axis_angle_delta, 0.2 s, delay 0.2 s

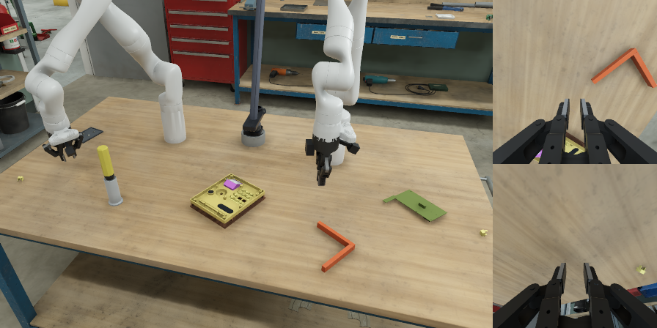R 407 -581 93, -25 -22 -94, 78 -63 -6, 27. L 403 312 152, 1 1 -100, 97 26 1, 16. Camera 1350 345 812, -80 -22 -55, -26 96 -1

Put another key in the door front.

right position: 4.0 -8.9 -0.3; rotation: -0.30 0.20 -0.93 16.7
left position: 0.0 0.0 0.0
